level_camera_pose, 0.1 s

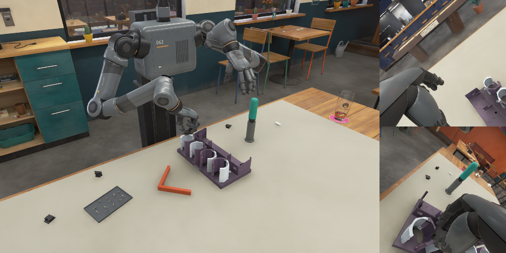R -17 587 952, -1 100 0, 90 1 44, 15, tips 17 32 123, 25 63 124, 6 64 125, -14 43 56. L 179 390 965, 0 100 0, -55 0 83, 96, tips 17 13 122, 29 -106 123, 6 -107 125, -18 -107 121. Base. Camera 731, -1 51 86, 100 1 0
R496647488499600500590501544015t500500500i500500500m500500500r500500500 L545598491500600500445500583096t500500500i500500500m500500500r500500500 B500500500

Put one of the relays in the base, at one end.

R504648495500600500587500550000t501507498i500497500m500496498
